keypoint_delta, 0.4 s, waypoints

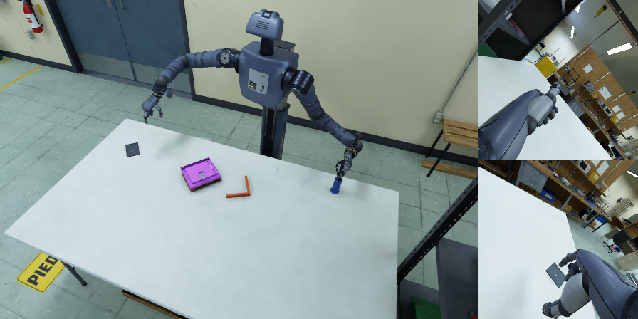R -491 1045 1354, 0 100 0, -78 0 -63, 53, tips 15 0 124, 15 93 125, 7 43 74, -10 40 66, -21 39 59. L 469 1084 1033, -97 1 -24, -24 0 97, 0, tips 55 -100 78, 22 -49 82, 5 -48 83, -12 -53 86, -31 -60 86. Base. Camera 2042, 0 71 70, 100 0 0

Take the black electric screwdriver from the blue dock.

R500500500503500504496500498t500500500i500499500m500500500r500500500l500500500 L500450499500499500500499500t500500500i500503495m500502495r500503497l500502499 B500500500
